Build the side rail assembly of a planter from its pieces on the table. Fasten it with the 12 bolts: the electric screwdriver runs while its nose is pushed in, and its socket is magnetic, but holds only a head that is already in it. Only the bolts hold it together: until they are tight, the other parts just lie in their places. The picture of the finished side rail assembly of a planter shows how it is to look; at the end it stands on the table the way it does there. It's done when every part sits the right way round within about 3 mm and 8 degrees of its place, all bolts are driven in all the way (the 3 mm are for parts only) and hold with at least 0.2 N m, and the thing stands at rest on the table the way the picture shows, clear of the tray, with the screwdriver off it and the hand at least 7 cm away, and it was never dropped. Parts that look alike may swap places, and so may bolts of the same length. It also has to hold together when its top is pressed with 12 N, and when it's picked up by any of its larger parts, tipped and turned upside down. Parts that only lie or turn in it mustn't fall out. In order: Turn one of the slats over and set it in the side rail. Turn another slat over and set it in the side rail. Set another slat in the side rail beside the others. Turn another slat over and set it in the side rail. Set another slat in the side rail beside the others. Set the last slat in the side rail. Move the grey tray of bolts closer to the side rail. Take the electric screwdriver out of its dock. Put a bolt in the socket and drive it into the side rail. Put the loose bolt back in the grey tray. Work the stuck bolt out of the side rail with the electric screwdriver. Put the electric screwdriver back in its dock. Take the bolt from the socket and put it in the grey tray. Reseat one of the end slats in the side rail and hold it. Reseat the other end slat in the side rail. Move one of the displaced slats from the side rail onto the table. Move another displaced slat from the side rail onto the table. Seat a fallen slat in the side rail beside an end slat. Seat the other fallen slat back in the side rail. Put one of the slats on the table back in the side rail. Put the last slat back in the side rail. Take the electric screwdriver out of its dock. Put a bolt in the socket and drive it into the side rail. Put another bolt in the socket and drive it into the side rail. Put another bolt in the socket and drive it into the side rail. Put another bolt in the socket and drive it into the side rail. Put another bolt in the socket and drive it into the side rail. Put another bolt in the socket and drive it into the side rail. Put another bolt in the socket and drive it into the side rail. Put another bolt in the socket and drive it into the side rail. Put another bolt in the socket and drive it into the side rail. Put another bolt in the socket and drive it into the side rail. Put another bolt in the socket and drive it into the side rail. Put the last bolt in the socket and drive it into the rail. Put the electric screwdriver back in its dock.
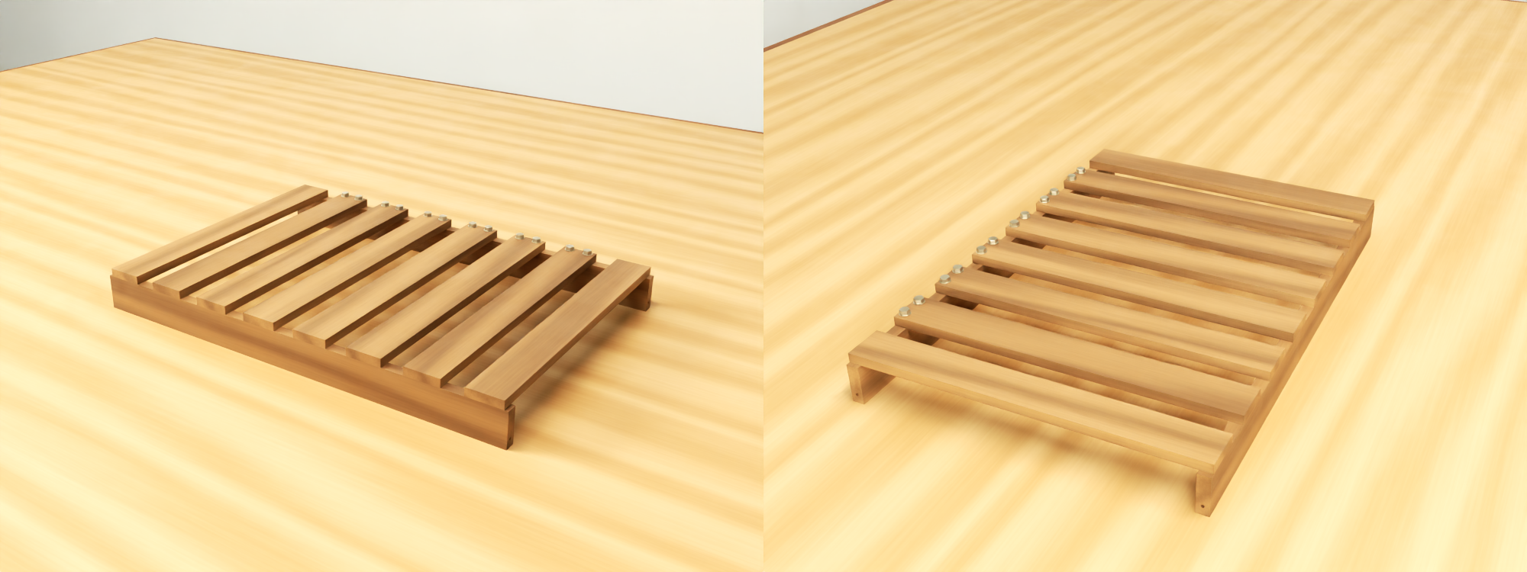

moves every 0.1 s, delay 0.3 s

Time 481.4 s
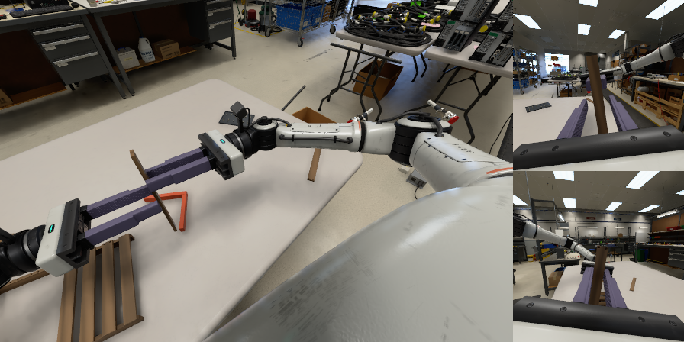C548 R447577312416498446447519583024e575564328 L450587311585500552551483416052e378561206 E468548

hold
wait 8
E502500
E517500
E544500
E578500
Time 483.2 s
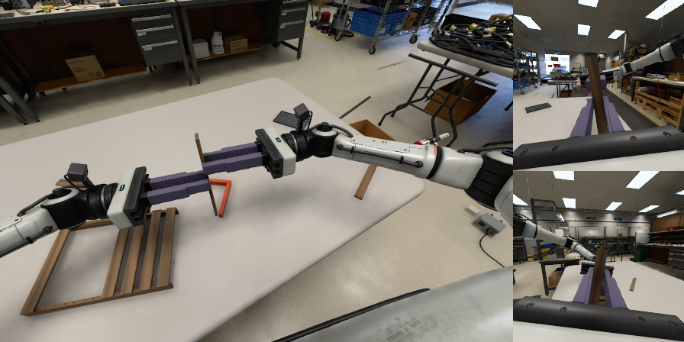C549 R471578319404499472472519594024e599565299 L474587317596500527526483405024e377562236 E488548

E579500
hold
hold
hold
hold
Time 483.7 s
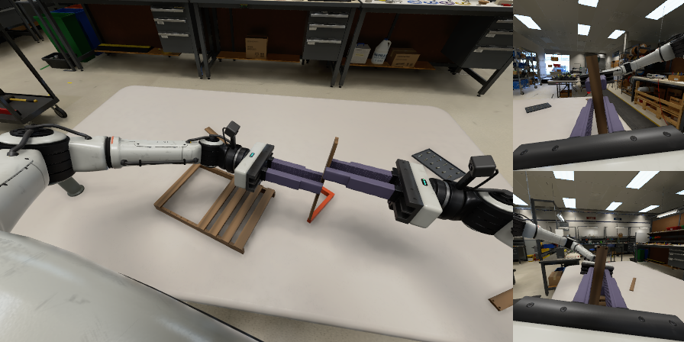C548 R533575321407499536535519592024e622562227 L534585318593500463463483409024e407559312 E523548

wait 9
R500500500500500500520
hold
hold
hold
R501500499500500500508 L499500500
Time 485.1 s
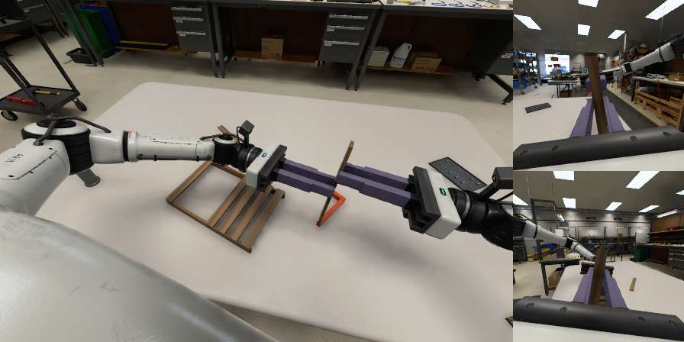C548 R542578317409499543542519589026e624564217 L543587314590500456457483412024e416561318 E525548

R505500498 L497500501
R510500496 L494500502501500500500
R518501492498500500500 L488501505502500501500
R526503488495500499500 L483502508504500501500
R533506487489500498500 L479507509510500502500
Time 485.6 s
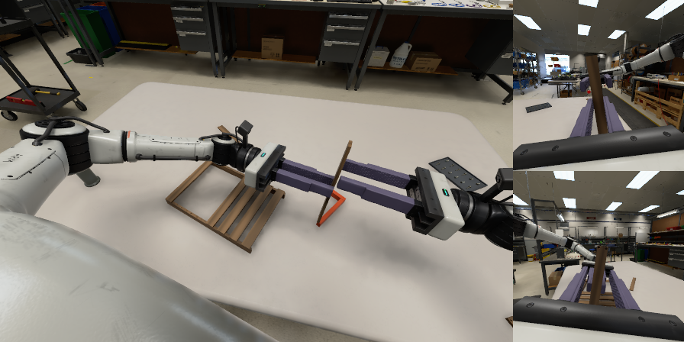C548 R543577316409499543542519589052e624564216 L542587314590500456457483411024e415561317 E525548

R536511486483501497500 L477512510516501503500
R539516485476502496500 L475516511522503504500
R541519484472504496500 L474518511527505506500
R541520484471505495500 L473519511529506506500
R541521484471507494500 L473519511529507506500
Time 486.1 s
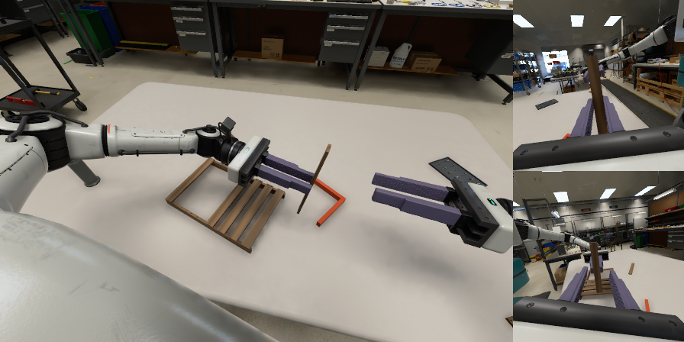C548 R560581309410511543544535583052e628558208 L531591319589512457456499410024e409557315 E525548

R542521484471509494500e504480492 L473518513528509507500e491482498
R543522484471510494500 L473517513527511507500
R543522483472512494500 L473518512526512507500
R543521483473513494500 L472520512526513508500
R544520483474514493500 L472519512525515508500
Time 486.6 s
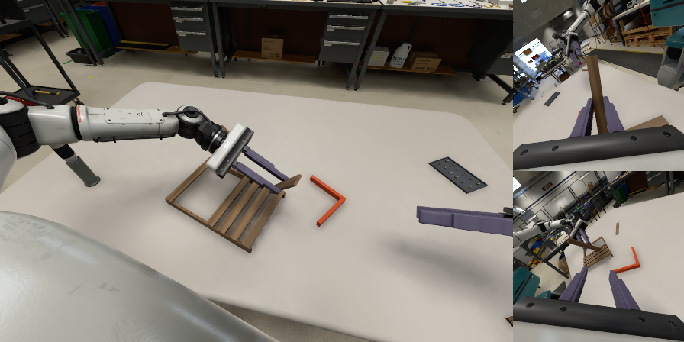C548 R581591301417539540556565551052e631546202 L518600325582541460445536424024e402548314 E525548

R546520484475516492500 L471519513524516508500
R546519484476518492500 L470519514523517509500
R545517484477518492500e500489503 L470517513522519510500
R544518483478519491500 L471517513521520510500
R543519482479520490500 L472517513520520510500
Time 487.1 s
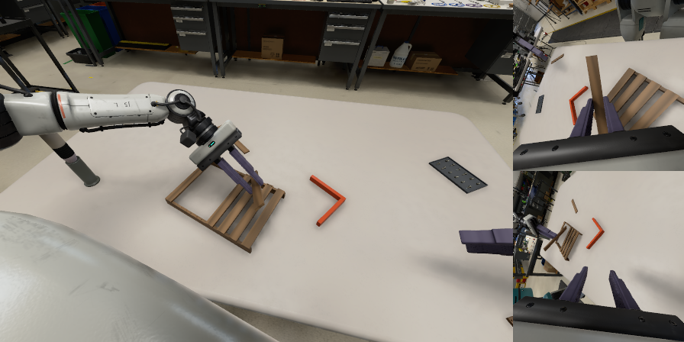C548 R605602291433567533571571499052e631540199 L502611333564570468424554465024e399543312 E525548

R545520482480522489500 L472517513518521511500
R547519482482522489500 L472514513516522512500
R547518482483523489500 L473513513514521511500
R546517482484524488500 L476512511512518510500
R546516483486524486500 L483509507508513508500
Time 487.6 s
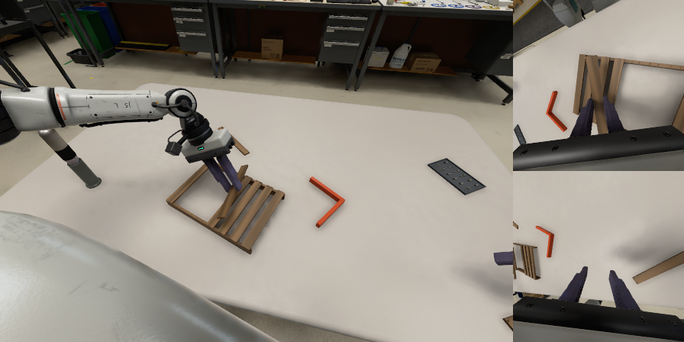C548 R631612281457588522569547446052e633537200 L488621341539590479411542518024e401540313 E525548

R545515483488524486500e500495507 L490506504505508505500
R542514484490522487500 L495503502
R537512486492519488500
R526510490495514491500 L500500500500500500500
R516506494497509494500
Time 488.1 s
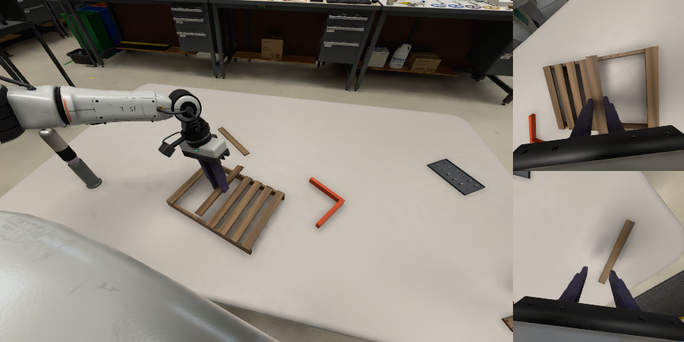C548 R658623270488599507539511408052e633536203 L477627346518598489416521551024e402540314 E525548

R507503498499504497500
hold
R500500500
hold
hold
